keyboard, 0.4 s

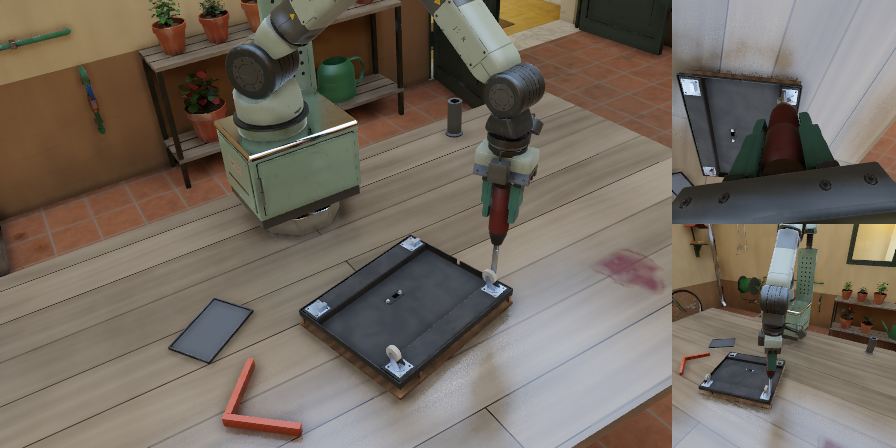R 231 669 932, -5 100 -5, 86 1 -51, 35. Camera 869, -5 58 81, 100 9 0

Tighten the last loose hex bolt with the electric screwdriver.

> f9 x35
